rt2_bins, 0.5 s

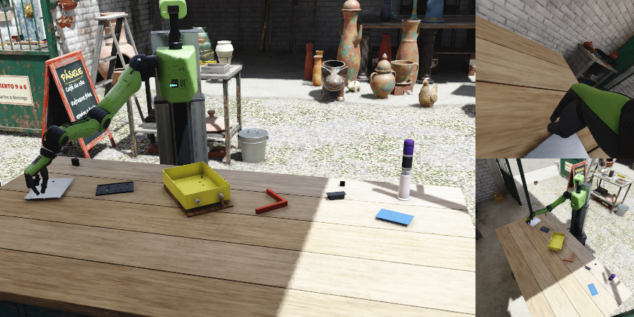R 621 -562 810, 1 0 -100, 50 -86 0, 0, tips 15 38 125, 16 56 126, 6 43 74, -10 40 66. Base. Camera 2413 -6 1590, -92 11 -37, 13 99 -3

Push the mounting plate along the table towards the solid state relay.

0 128 123 108 128 128 131 255 128 128 128 128 128 128 128 128 128 128 128 128 128 128 128
